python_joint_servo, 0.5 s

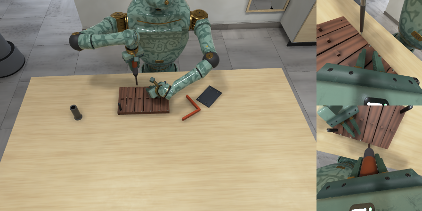R joints 118 43 -81 130 -112 120 18, 391 -148 208, 0 0 -100, 50 -87 0, 34. L joints 101 11 -109 78 -54 75 -118, 426 -70 49, -61 -52 -60, -64 76 0, 20. Torso joints 195. Base. Camera 1361 -21 1190, -58 0 -82, 2 100 -1
right.servo_j([2.062, 0.744, -1.419, 2.260, -1.960, 2.096, 0.310])
right.gripper.move(0.034)
left.servo_j([1.755, 0.198, -1.906, 1.366, -0.935, 1.312, -2.062])
left.gripper.move(0.020)
torso.move(0.195)
base.move(0.000, 0.000, 0.000)

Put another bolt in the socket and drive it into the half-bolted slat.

right.servo_j([2.047, 0.747, -1.430, 2.265, -1.976, 2.083, 0.316])
right.gripper.move(0.000)
